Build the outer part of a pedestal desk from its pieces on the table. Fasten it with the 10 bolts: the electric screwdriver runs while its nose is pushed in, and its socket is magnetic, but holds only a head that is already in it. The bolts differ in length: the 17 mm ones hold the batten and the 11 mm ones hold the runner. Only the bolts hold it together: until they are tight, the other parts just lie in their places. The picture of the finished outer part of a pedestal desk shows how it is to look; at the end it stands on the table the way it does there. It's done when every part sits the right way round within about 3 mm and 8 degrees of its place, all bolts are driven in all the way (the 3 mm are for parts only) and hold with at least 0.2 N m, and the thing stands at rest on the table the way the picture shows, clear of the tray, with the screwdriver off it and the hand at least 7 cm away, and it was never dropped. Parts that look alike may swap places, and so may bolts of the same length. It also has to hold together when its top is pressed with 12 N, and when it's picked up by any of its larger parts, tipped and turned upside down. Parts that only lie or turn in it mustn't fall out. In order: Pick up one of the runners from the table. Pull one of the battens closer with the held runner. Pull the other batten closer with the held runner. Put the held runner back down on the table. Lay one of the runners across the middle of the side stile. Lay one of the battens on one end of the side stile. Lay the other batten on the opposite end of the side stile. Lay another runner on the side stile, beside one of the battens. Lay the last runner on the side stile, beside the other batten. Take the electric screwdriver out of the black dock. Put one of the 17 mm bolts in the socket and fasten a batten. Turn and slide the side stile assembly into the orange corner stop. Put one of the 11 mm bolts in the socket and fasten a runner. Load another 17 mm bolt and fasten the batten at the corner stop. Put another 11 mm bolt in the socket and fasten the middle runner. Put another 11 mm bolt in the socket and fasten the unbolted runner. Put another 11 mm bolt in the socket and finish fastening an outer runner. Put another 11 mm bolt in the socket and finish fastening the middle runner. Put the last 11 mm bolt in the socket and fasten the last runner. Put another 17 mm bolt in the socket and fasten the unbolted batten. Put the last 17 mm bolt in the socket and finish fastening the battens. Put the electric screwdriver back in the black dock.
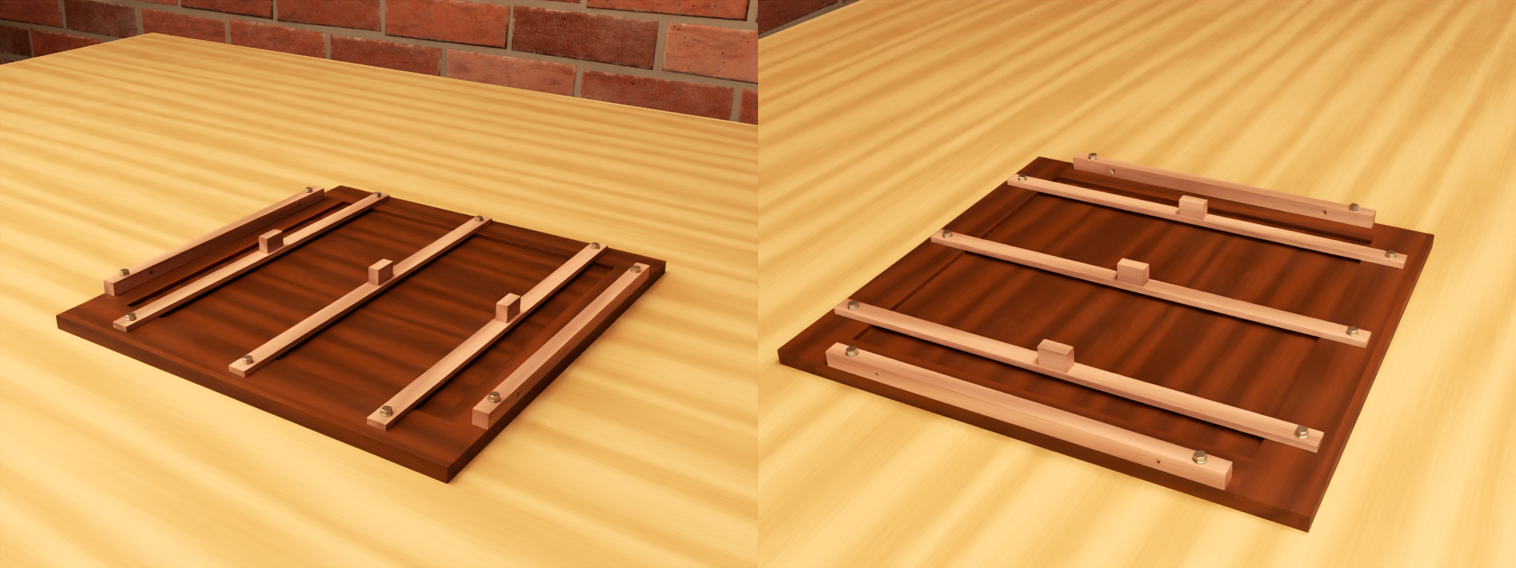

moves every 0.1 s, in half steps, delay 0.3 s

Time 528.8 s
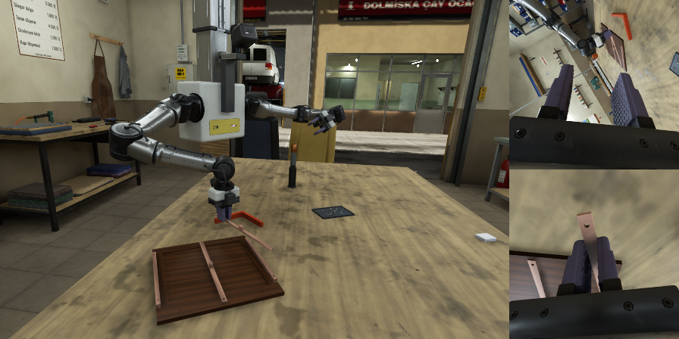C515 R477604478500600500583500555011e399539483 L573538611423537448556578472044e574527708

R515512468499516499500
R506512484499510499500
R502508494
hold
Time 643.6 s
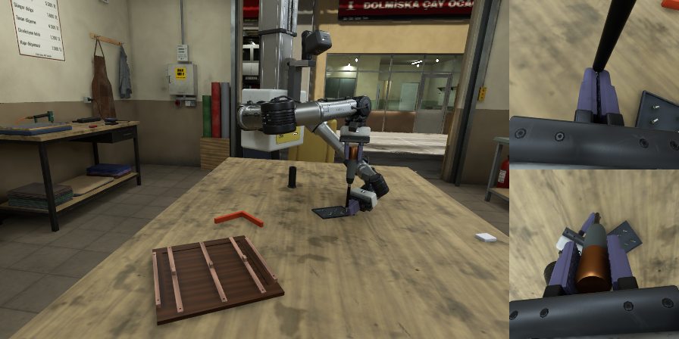C515 R587552499496598481402500521030e518514468 L589601501425540447442500582001e631579606

R500500503500508500500
R500500503500522500500
R500500500500534500500
R499500499500538500500
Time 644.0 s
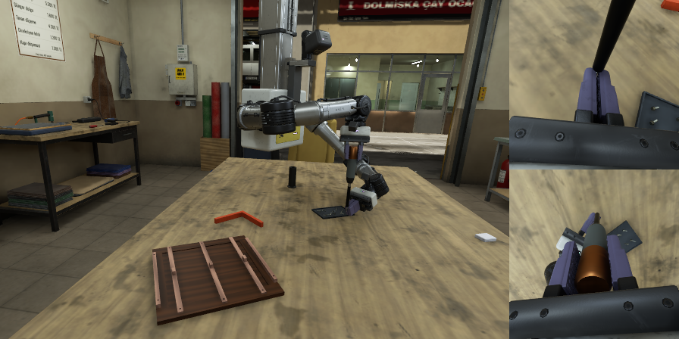C515 R587552498495598481403500523030e518514468 L589601501425540447442500582001e631579606

R499498499501540499500
R499500501500540500500
R500498503501538499500
R499500501501538499500
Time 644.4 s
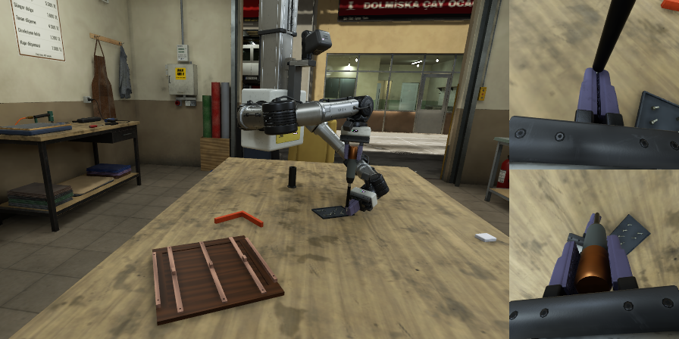C515 R586552498490598482412499547030e519515469 L589601500425540447442500582000e631579607

R500498500500494500500
hold
hold
hold
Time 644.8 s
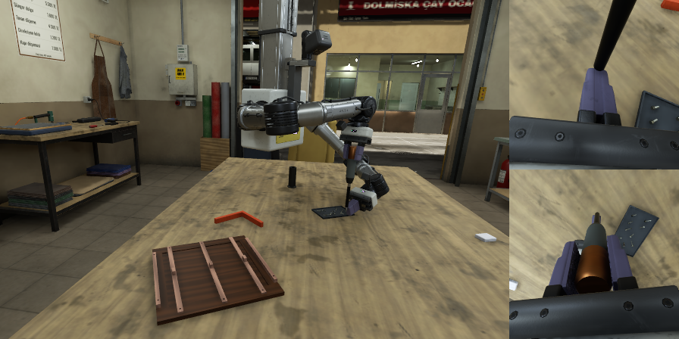C515 R586552499487598484421499562030e520515469 L589601500425539447442500582000e631579607

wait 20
L500500500500500500514
L500500500500500500512
hold
hold
hold
hold
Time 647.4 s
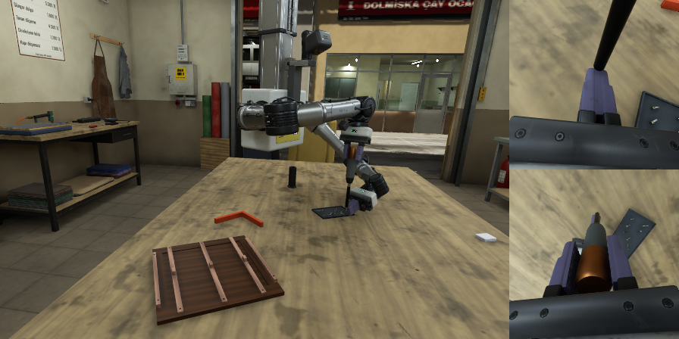C515 R586552499488598483418499557030e520515469 L589601501425539447442500582000e631579607

hold
hold
hold
hold
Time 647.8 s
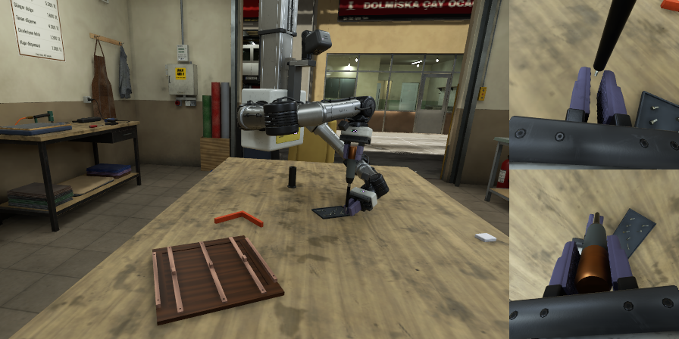C515 R586552499488598483418499557030e520515469 L589601501425539447442500582012e631579607

L503500500
L510502506
L516502512
R497496497e496490499 L512500508
R493492493e489480498 L503498500497502497500e501498499
R479490481e471472496 L507496498492504491500
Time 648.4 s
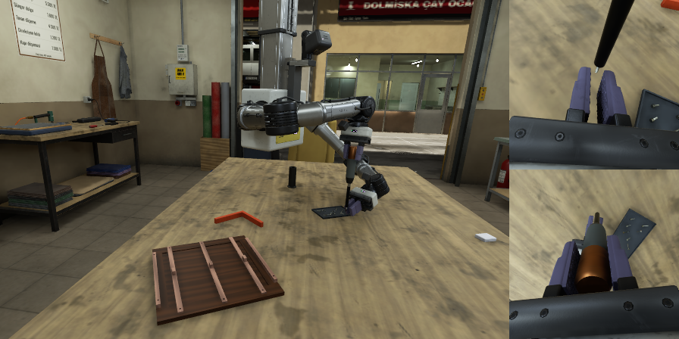C515 R586552499488598483418499557030e520515469 L591602502425539447442500582012e631579608

R466490470e453470493 L517500505488508484500
R448488456e431468490 L526494507481514473500
R434494444 L526496504474520463500
R420500437 L517494493466526451500
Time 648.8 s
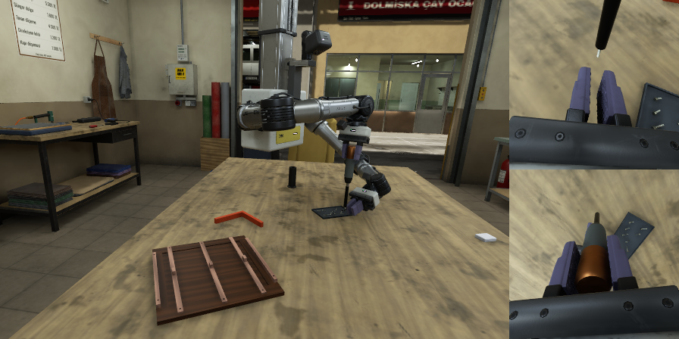C515 R582550495488598483418500557030e514510468 L593601502426541447445508583012e633578608

R414502434 L508494488461532444500
R415500436e395508501 L499492489460538440500
R417500437 L498496493460540440500
R417500434 L497496500461544439500e513470488
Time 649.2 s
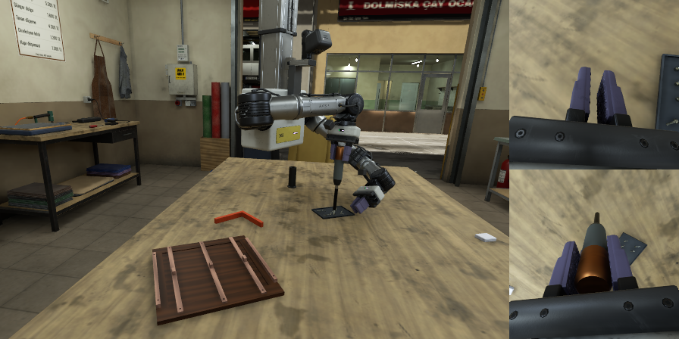C515 R567550483488598484418500557030e495510466 L596600502432553449468542585012e635574607

R415500433 L496496507462548440500
R415502433 L495500514465550440500
R415504436 L493504523469552441500
R415504436 L492502533471554442500e524468506
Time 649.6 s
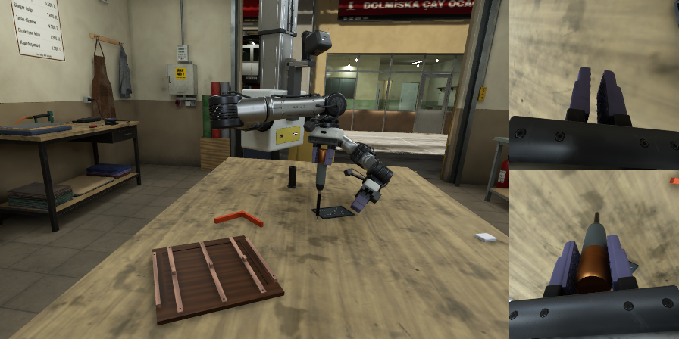C515 R550551470488598484418500557030e474512468 L596599502442566452518568571012e638568604

R417504434 L491506540472556444500
R418502433 L490510547475558443500
R418500433 L486512555480560445500
R418500433 L484514563483562447500
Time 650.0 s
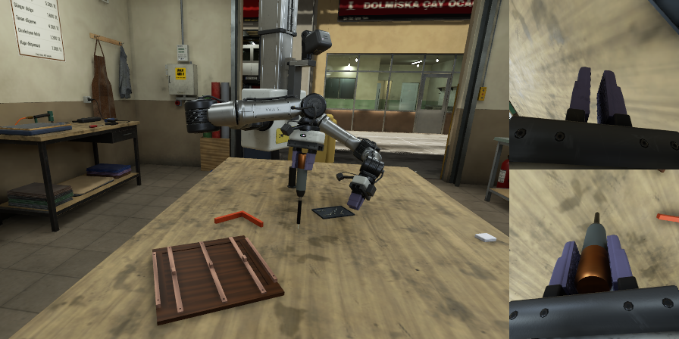C515 R532552456488598484418499557030e457516474 L594600508455578456568562539012e642563606

R418502433 L486514570484564449500e525464517
R418504433 L485518575487564451500
R419504431 L486520573492560455500
R418504430 L485522562495550463500
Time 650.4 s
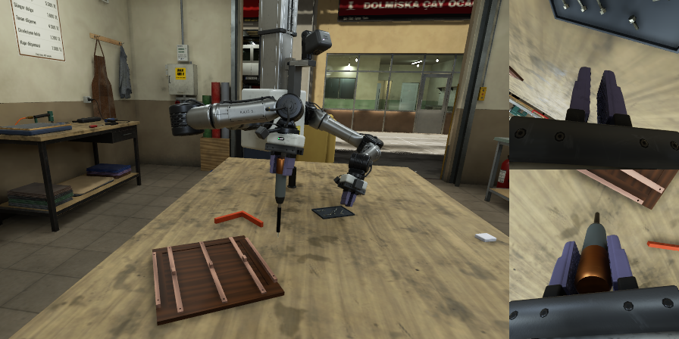C515 R515552443488598484418499557030e445519480 L591603521469587461595532494012e647557609

R419500431 L489520549497540470500
R419498431 L493516532499526480500
R421498433 L495512517501516490500
R419498434 L498508506500506497500
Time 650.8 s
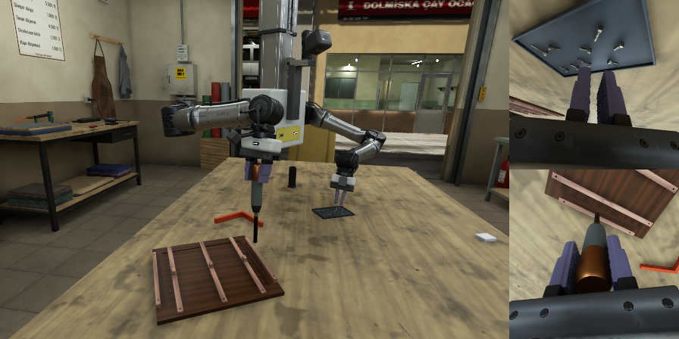C515 R497554429488598484418499557030e438520485 L588607534480592466591504458012e650552611

R421498433
R421500433 L499500499500500500500
R421504433500500500500
R421502433 L501500499
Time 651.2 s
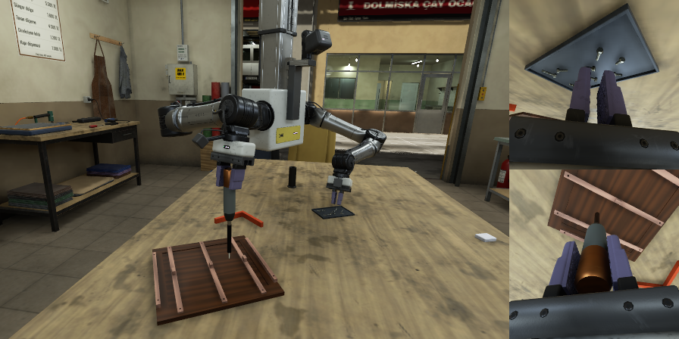C515 R481554415488598484418499557030e436521486 L588609537482593467588500452012e650552612

R421502433
R422506437
R427510441
R440512450
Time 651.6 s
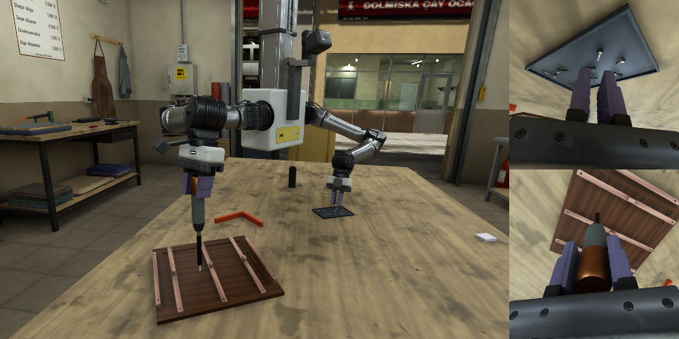C515 R463555401489598485418500557030e439520484 L588609537482593467588499452012e650552612

R455512460
R473510473
R488508484
hold
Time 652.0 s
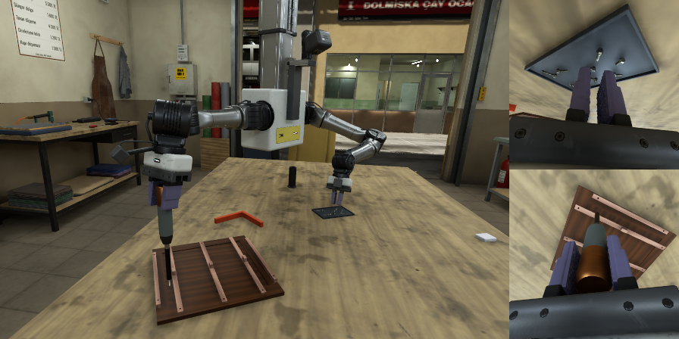C515 R450557391489598484418499557030e446520480 L588609537482593467588499452012e650552612

R500500497
hold
hold
hold
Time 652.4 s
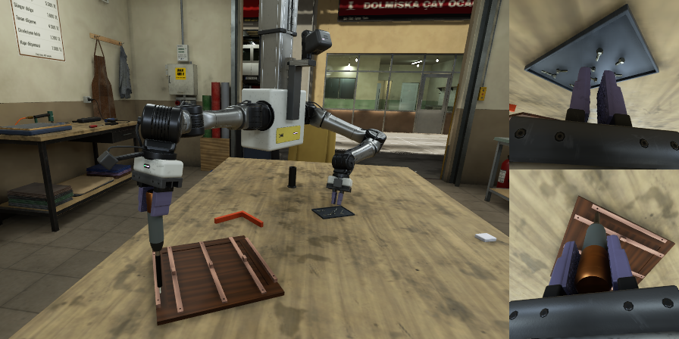C515 R448559389488598484418499557030e448520478 L588609537482593467588500452012e650552612

hold
hold
hold
hold
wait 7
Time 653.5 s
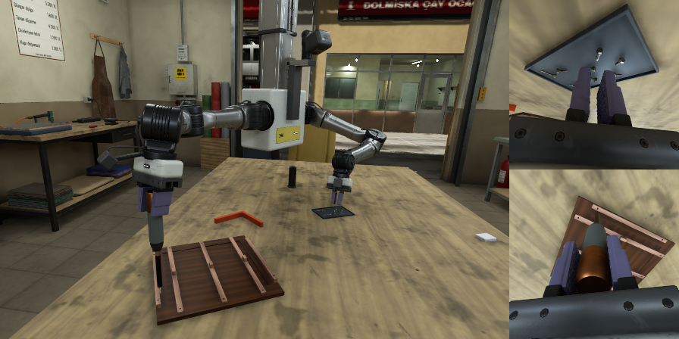C515 R448559389488598484418500557030e448520478 L588609537482593467588500452012e650552612

hold
hold
hold
hold
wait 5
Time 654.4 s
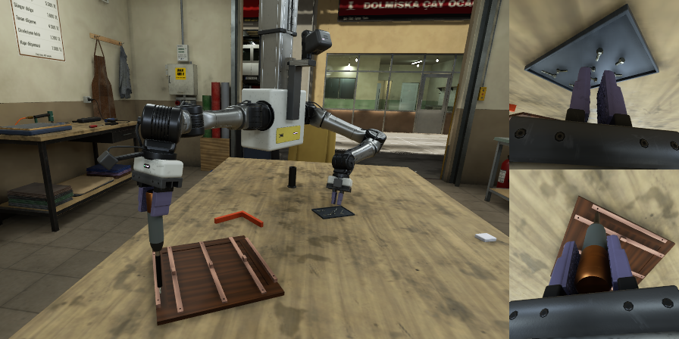C515 R448559389488598484418500557030e448520478 L588609537482593467588500452012e650552612

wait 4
R500500497
R498502496
R497506497
R497508497
R496508496
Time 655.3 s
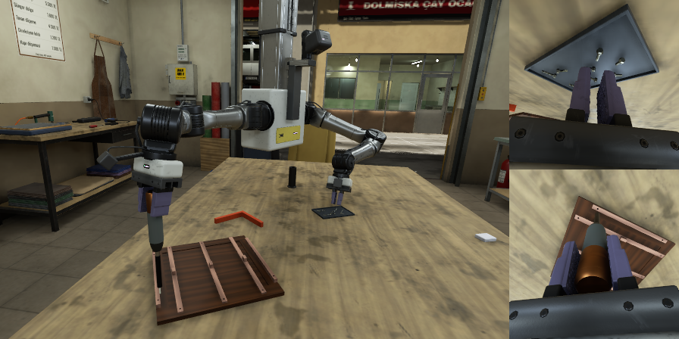C515 R448559389489598484418500557030e448520478 L588609537482593467588500452012e650552612

R497508495
R497508495
R498508496
R499506499
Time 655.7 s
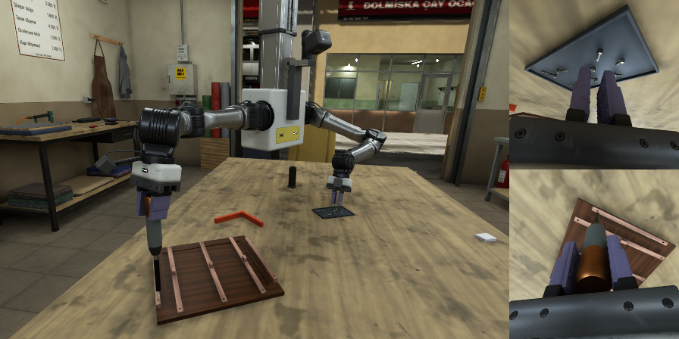C515 R447561388489598484418500557030e449520477 L588609537482593467588500452012e650552612

R500506500
R500498500
hold
hold
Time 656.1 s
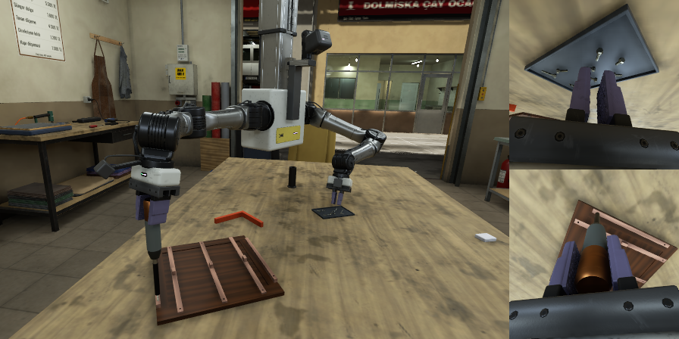C515 R447563388489598484418500557030e450521477 L588609536482593467588500452012e650552612

hold
hold
hold
hold
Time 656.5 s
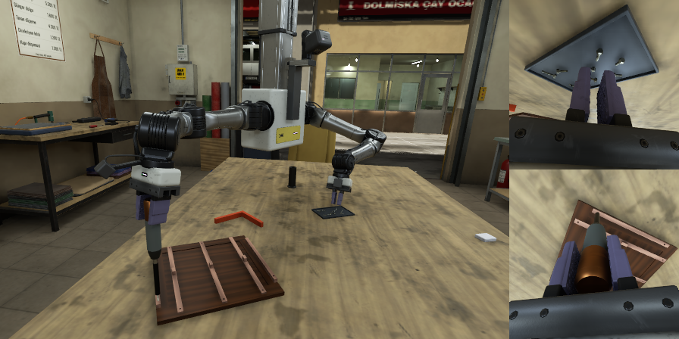C515 R447563388488598484418500557030e450521477 L588609537482593467588500452012e650552612

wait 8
R499496499
R499494499
R500494500
R499496501
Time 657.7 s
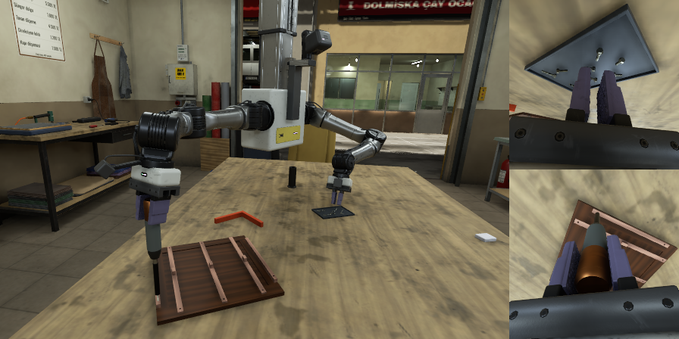C515 R447563388488598484418500557030e450521477 L588609537482593467588500452012e650552612

R499500501
R500504500
R501506499
R501508499
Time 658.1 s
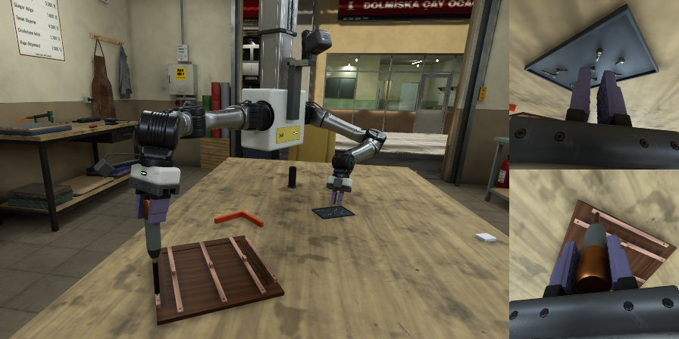C515 R447562388489598484418500557030e450520477 L588609537482593467588500452012e650552612

R500508500
R500506500
R500506500
R500508500
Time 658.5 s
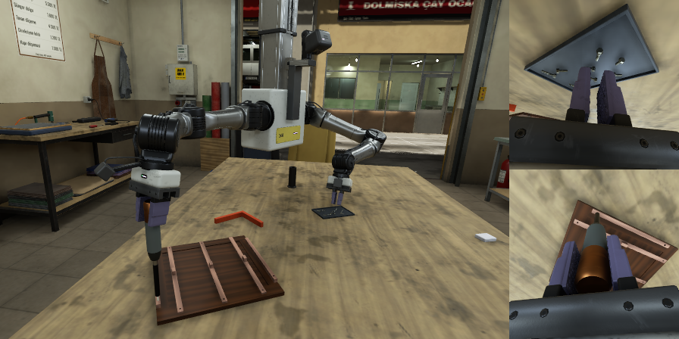C515 R447564388489598484418500557030e450521477 L588609537482593467588500452012e650552612

R499508499
R500498500
hold
hold
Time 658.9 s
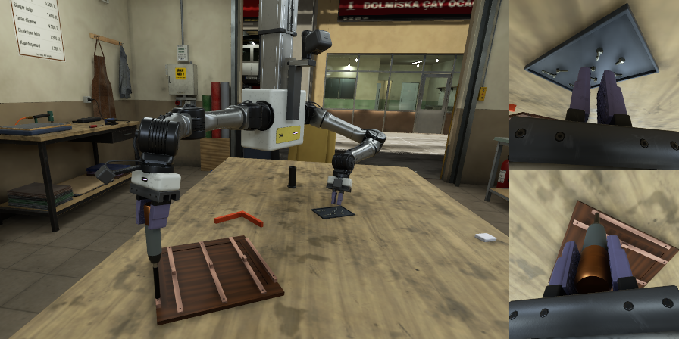C515 R447565388489598484418500557030e450521477 L588609536482593467588500452012e650552612

hold
hold
hold
hold
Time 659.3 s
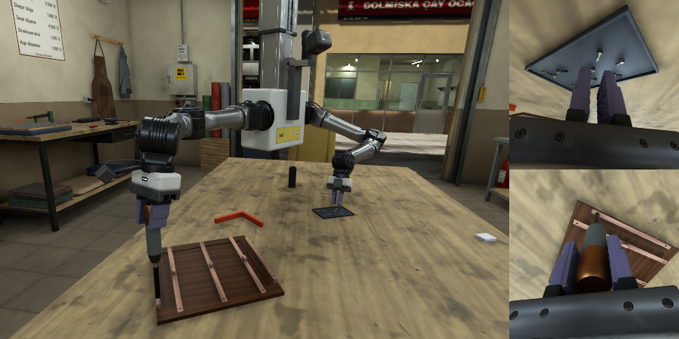C515 R447565388489598484418500557030e449521477 L588609537482593467588500452012e650552612

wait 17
R499500499
R497502497
R494500495
R500500500
R507500504
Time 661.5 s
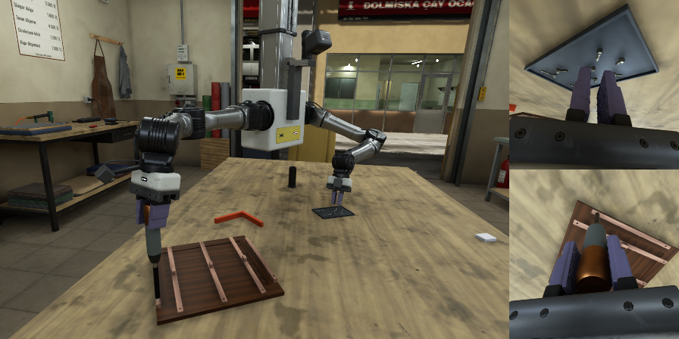C515 R447565388489598484418500557030e450521477 L588609536482593467588500452012e650552612

R503500503
R493500499
R497500497
R507500498
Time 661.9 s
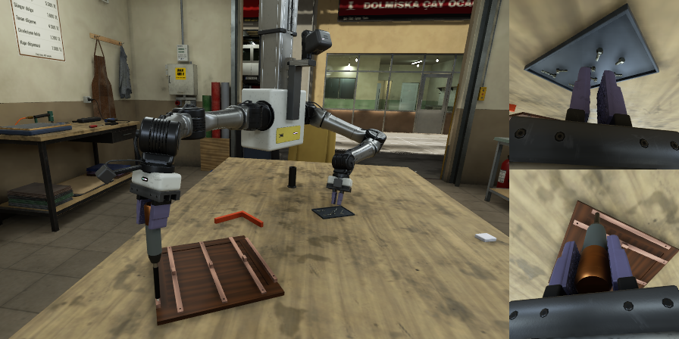C515 R447565388488598484418499557030e449521477 L588609537482593467588500452012e650552612

R504500501500500500500
R495500503
hold
R500500500
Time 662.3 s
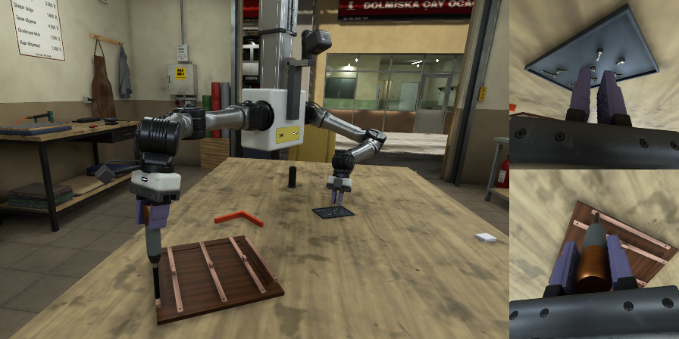C515 R447565388488598484418499557030e450521477 L588609537482593467588500452012e650552612

hold
hold
hold
hold
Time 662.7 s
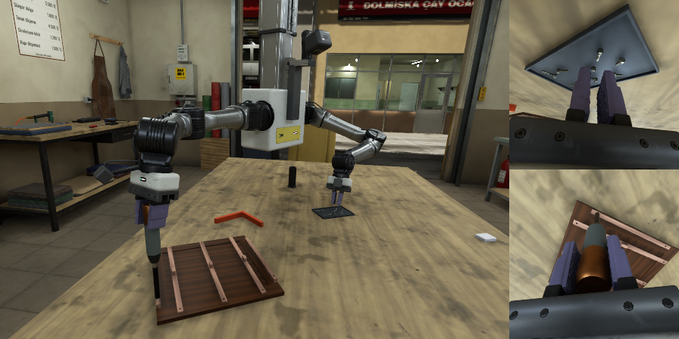C515 R447565388489598484418500557030e450521477 L588609537482593467588500452012e650552612

Re500516500
hold
hold
hold
hold
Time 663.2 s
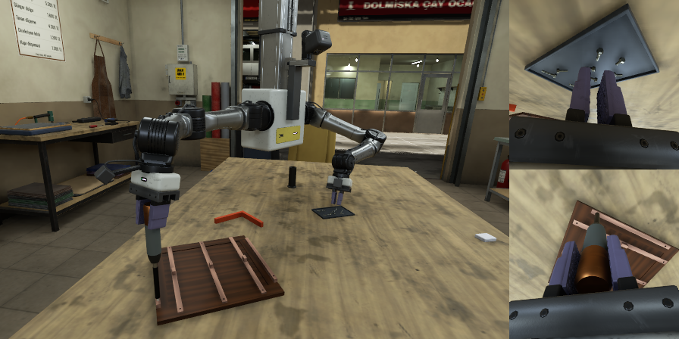C515 R447565388489598484418500557030e450523477 L588609536482593467588500452012e651554611

hold
hold
hold
hold
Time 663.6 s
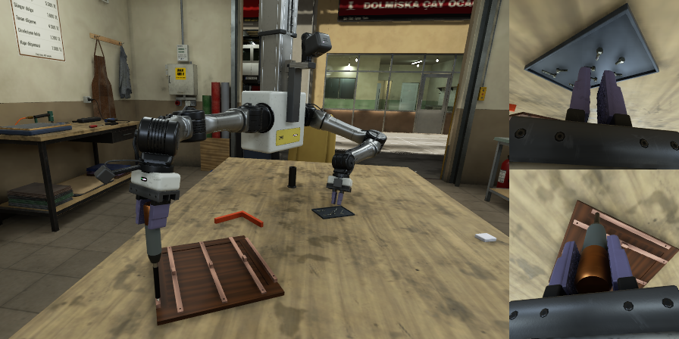C515 R447565388489598484418500557030e450523477 L588609537482593467588500452012e651553611

R500502500
hold
R499502499
R497500497
R495500493
R501500499
R507500504
R503500503
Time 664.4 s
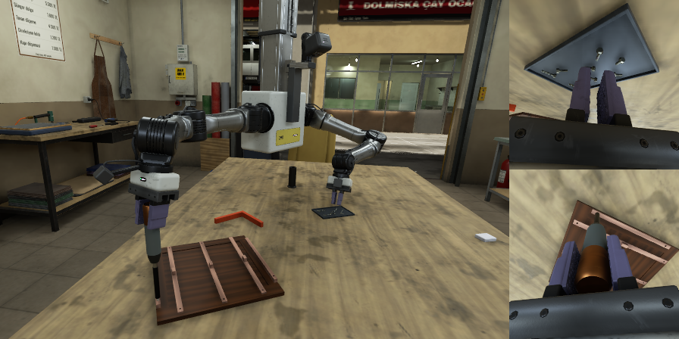C515 R446565388489598485418500557030e451523476 L588609537482593467588500452012e651553611

R493500499
R497500497
R507500501
R504500501
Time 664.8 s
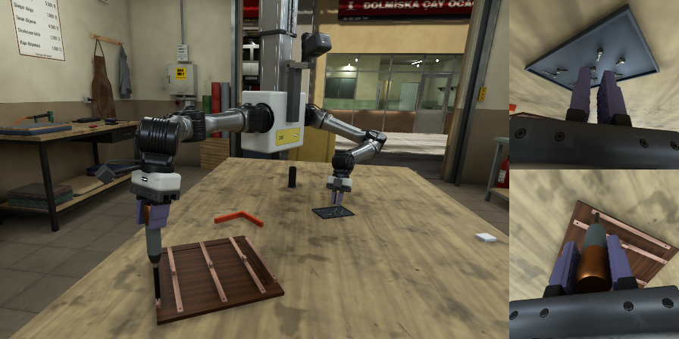C515 R447565388489598484418500557030e450523477 L588609537482593467588500452012e651553611

R492500501
R493500499
R500500500
hold
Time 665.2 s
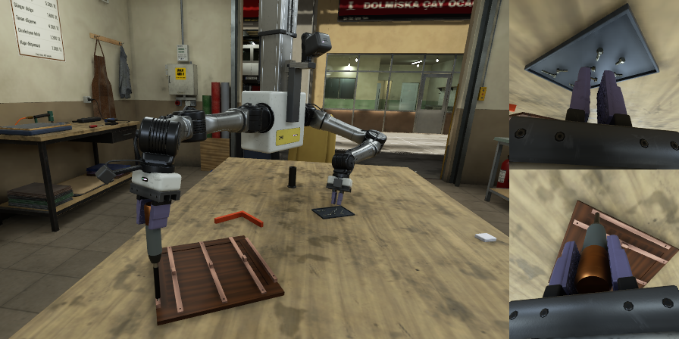C515 R447565388489598484418500557030e450523477 L588609537482593467588500452012e651553611

R503500500
hold
hold
Re500516500
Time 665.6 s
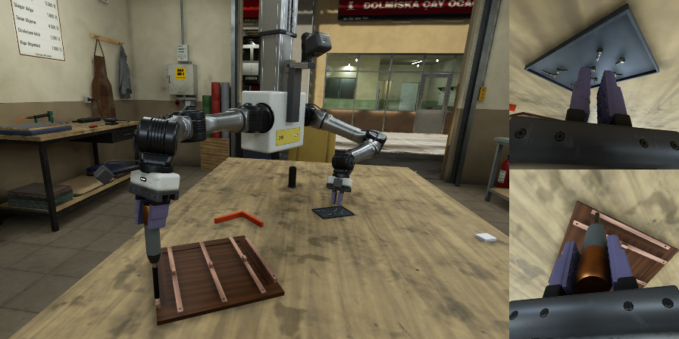C515 R447565388489598484418500557030e450523477 L588609536482593467588500452012e651553611

hold
hold
hold
hold
hold
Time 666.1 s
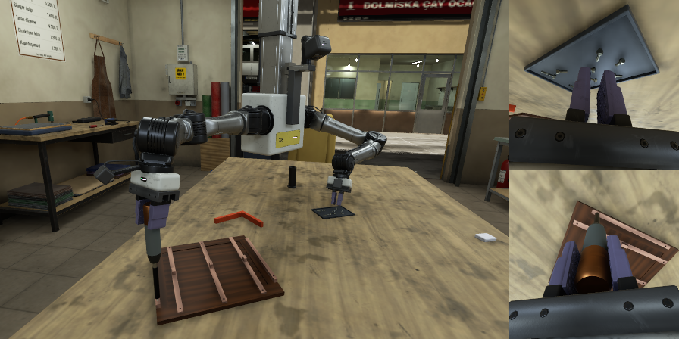C515 R447565388489598484418500557030e450525477 L588609536482593467588499452012e651554611

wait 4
R500502500
R500506500
R500508500
R500508500
R500508500
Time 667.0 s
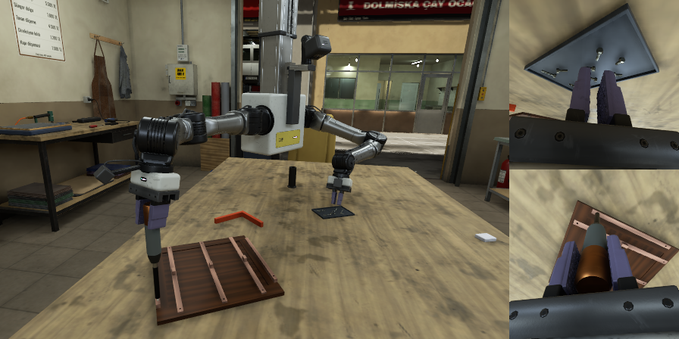C515 R447565388489598484418500557030e450525477 L588609536482593467588500452012e651554611

hold
hold
hold
hold
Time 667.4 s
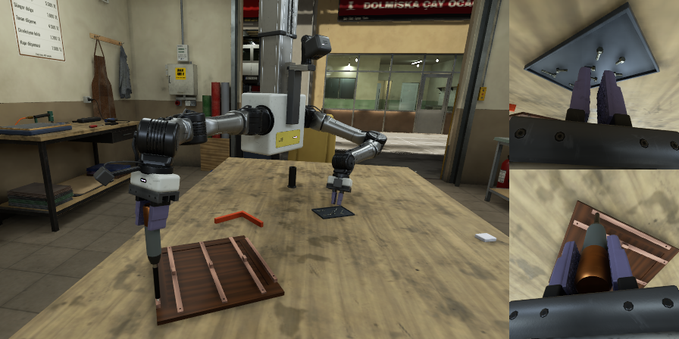C515 R447566388489598485418500557030e450525477 L588609536482593467588500452012e651554611

hold
R499508501
hold
hold
